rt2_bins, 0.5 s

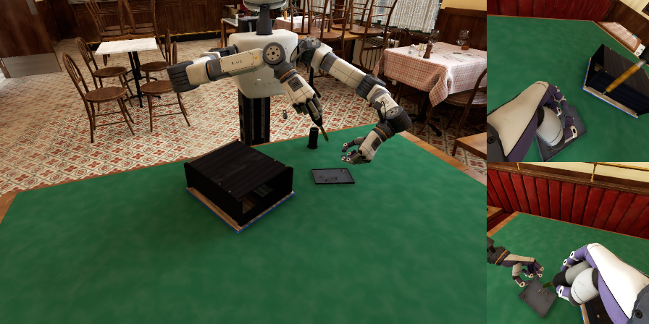R 599 -30 1055, -1 50 -87, 100 -6 -4, 26, tips 16 22 124, 24 62 125, 6 64 125, -10 43 56, -22 42 51. L 612 91 873, -57 -60 -55, -81 54 25, 6, tips 18 -32 106, 18 -62 108, 7 -44 74, -10 -40 66, -21 -40 59. Base. Camera 1361 -492 1441, -80 22 -55, 29 96 -4

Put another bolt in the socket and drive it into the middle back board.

0 108 83 129 90 130 116 227 128 128 128 128 129 129 128 128 128 128 128 128 128 128 128 130 128 109 162 83 85 240 128 128 128 128 128 128 128 128 128 128 128 128 128 128 128 128 128 128
